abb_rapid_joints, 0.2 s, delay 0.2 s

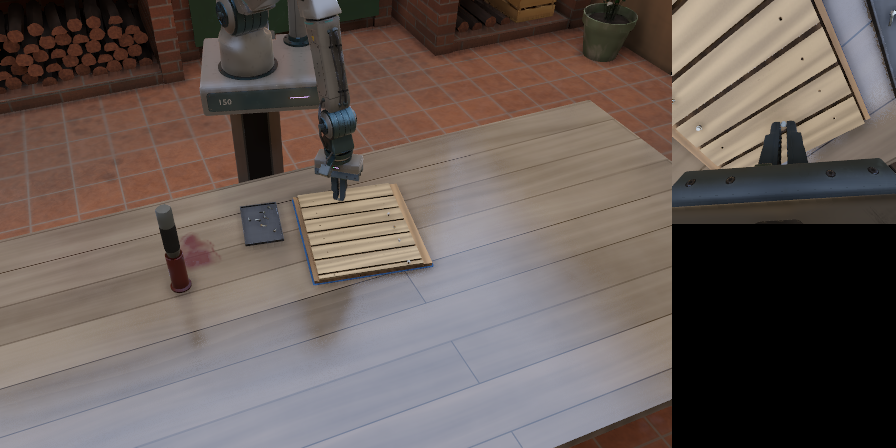R joints -27 49 0 115 7 17 43, 443 208 63, -4 2 -100, -38 -93 0, 6. Torso joints 604. Base. Camera 1711 55 1097, -74 8 -66, 12 99 0
MoveAbsJ [-27.3,49.4,0.2,115.2,6.5,17.3,43.3], vmax, fine, tool0;
g_MoveTo 6.2;
Set_torso [604.4];
Set_base [0.0,0.0,0.0];

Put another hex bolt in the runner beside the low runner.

MoveAbsJ [-60.7,53.2,-20.3,115.9,9.4,7.2,60.4], vmax, fine, tool0;
g_MoveTo 3.4;
